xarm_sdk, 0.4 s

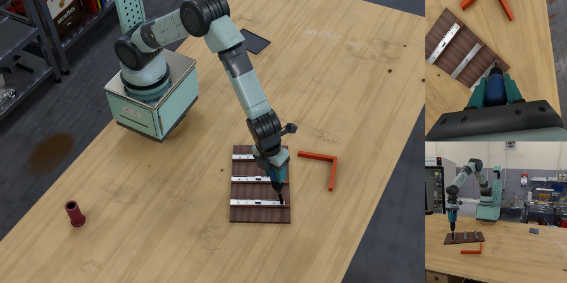R 529 -138 175, 14 8 -99, 98 -17 13, 36. Camera 917 -1001 1465, -37 53 -77, 86 51 -6
arm.set_servo_cartesian([528.6, -137.7, 174.7, 172.7, -5.7, 80.7])
arm.set_gripper_position(324)

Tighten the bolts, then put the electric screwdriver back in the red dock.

arm.set_servo_cartesian([498.7, -152.0, 166.0, 162.4, -12.7, 82.1])
arm.set_gripper_position(234)
